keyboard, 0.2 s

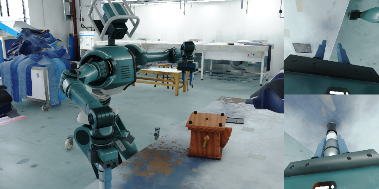R -122 476 822, 1 100 -1, 50 -1 -87, 31. L 258 351 1693, 0 100 0, -87 0 50, 32. Base. Camera 623, 0 24 97, 100 2 0

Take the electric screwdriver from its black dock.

R> r11 s1 x31
